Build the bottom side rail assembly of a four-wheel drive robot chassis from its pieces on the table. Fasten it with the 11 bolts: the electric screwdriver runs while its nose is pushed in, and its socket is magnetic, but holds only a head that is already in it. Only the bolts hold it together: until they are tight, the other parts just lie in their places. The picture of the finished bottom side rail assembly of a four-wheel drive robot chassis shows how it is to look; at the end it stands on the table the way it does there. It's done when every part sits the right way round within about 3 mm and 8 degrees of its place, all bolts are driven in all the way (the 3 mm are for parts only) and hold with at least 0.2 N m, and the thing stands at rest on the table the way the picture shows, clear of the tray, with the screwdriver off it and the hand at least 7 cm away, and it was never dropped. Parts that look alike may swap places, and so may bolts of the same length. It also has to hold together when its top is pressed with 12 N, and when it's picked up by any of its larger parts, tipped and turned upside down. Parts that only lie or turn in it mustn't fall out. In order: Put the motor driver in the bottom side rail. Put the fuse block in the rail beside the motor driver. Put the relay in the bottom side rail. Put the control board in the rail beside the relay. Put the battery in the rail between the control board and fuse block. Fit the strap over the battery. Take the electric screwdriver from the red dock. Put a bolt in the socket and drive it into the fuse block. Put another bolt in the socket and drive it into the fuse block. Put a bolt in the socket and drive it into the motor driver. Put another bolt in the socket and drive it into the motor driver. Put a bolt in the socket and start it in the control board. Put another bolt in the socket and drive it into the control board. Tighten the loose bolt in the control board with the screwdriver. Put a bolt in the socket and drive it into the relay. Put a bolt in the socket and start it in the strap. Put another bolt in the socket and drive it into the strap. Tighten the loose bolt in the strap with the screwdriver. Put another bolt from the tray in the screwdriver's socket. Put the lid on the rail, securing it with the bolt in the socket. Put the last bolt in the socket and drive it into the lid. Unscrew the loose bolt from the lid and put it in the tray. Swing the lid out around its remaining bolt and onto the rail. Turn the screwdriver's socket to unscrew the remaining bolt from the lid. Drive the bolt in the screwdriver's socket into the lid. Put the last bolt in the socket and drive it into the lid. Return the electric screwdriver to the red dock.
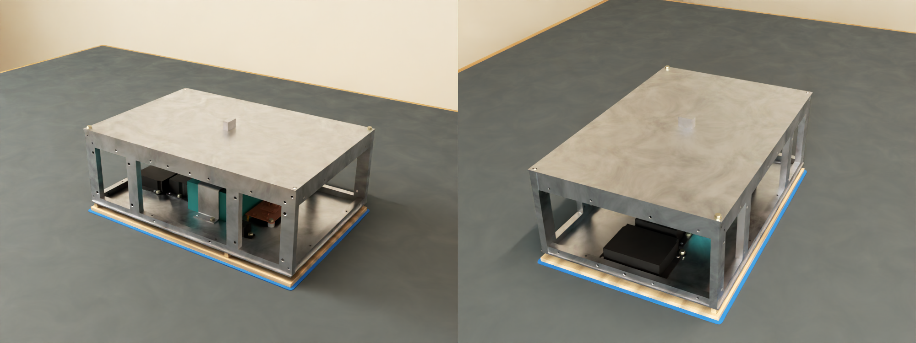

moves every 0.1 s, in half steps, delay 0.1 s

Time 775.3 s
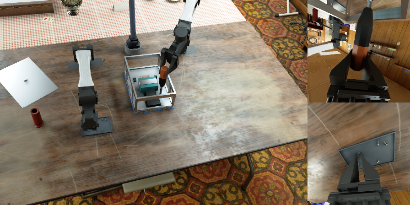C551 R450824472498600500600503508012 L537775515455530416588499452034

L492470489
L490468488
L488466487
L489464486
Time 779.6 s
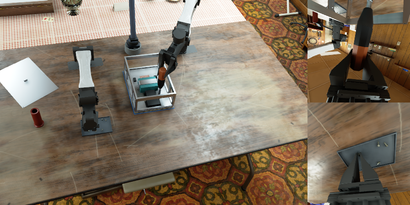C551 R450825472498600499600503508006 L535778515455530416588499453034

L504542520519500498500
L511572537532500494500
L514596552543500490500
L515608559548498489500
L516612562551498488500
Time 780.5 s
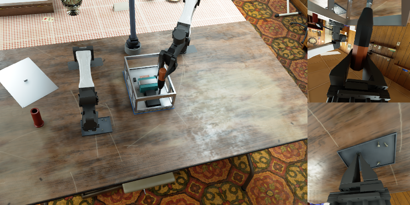C551 R450825472498600499600502509006 L536779515455530416588499453034

hold
hold
L519606561
hold
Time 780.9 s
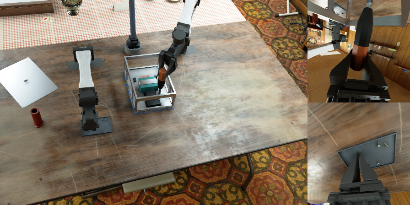C551 R450825472498600499600502509006 L536779515455530416588499453034

hold
L516606562
hold
hold
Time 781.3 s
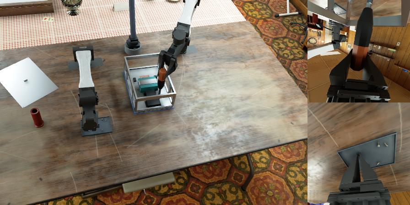C551 R450825472498600499600502509006 L536779515455530416588500453034

hold
hold
hold
hold
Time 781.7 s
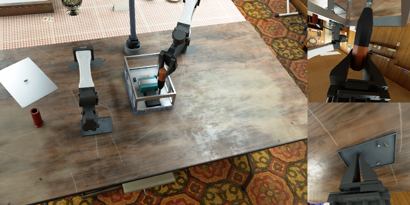C551 R450825472498600499600502509006 L536779515455530416588500453034

L518606563
hold
L516608562
hold
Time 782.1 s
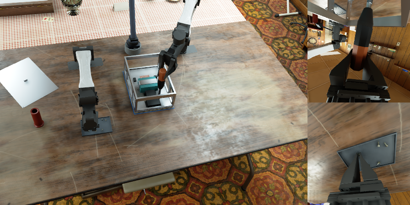C551 R450825472498600499600502509006 L536780515455530416588500453034

hold
hold
hold
hold
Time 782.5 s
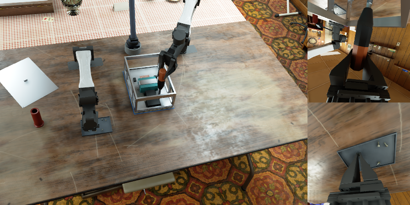C551 R450825472498600499600502509006 L536780514455530416588500453034

hold
hold
hold
hold
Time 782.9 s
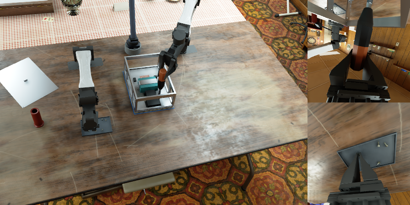C551 R450825472498600499600502509006 L536780514456530416589500454034

hold
L516608562
hold
L516606562
hold
hold
hold
L515606564
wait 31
L517602560548500489500
R501496498 L515578546538500490500
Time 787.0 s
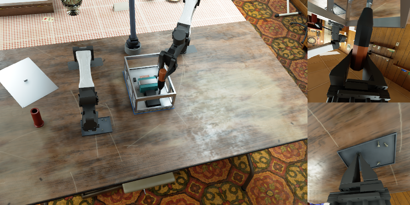C551 R450825472498600500600502509006 L536780514456530416589500454034

R501492498500500500500 L512546526523500494500
R501490498 L507520513513500497500
R502490501500502500500 L504498502503500499500
R500492500500516500500 L501488498497500501500
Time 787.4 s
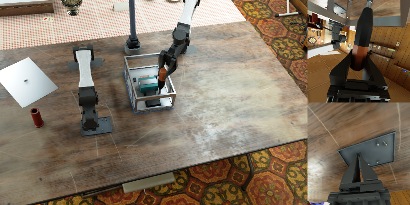C551 R450824472498600499600502509006 L536779515455530416588500453034

R500496500500532500500 L500486496496500500500
R500498500499556502500 L501506503503500499500
R499498502497574501500 L504532511513500497500
R499498502497586501500 L508558524525500495500
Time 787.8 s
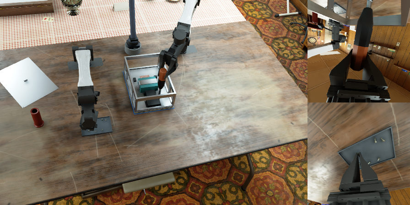C551 R451823472498600500599502490006 L536779514455530416588500453034

R500498500497588501500 L513584540537500489500
R501498498499574502500 L516602553547498488500
R501500498499558502500 L519616564554498487500
R500506500500534500500 L521616564552498486500
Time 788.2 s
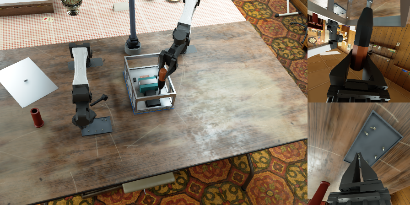C551 R450823473498600501580503440006 L536780514455530416588501453034

R502510501 L519614565553500484500
R502512501
R500510500
hold
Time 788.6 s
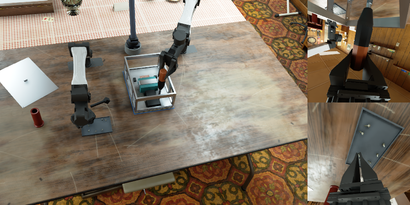C551 R451824473498600502570503429006 L536780514455530416588501453034

R502504501
hold
R500500500
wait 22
R500500500498502499507 L520604562549498487500
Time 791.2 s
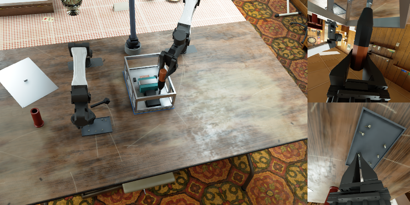C551 R451825473498600502570503429006 L536780514455530416588501453034

L516574544537500489500
R503500499500500500500 L511544528521500493500
L504520513511500496500
R501498498 L499502502503500499500
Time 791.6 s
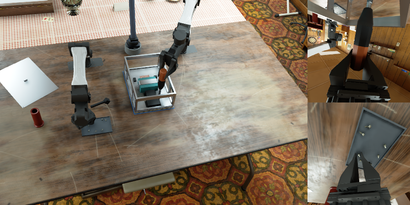C551 R451825473498600502570503429013 L536779514455530416588501453034

R500494500 L496482494496500500500
R500490500 L493466487488500501500
R502490501 L493466487487500503500
R500488500
